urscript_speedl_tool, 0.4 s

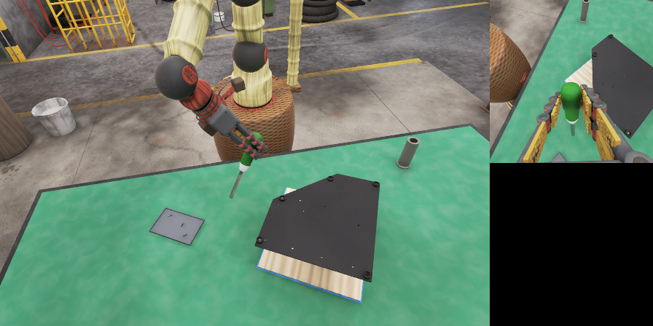R -11 502 580, 50 84 22, 48 -6 -88, 35. Base. Camera 776, -4 70 71, 100 6 0

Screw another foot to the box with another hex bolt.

speedl(in_tool([-0.115, -0.176, 0.076, 0.13, -0.52, -0.53]), a=5)
rq_move(205)
set_base([0.000, 0.000, 0.000])
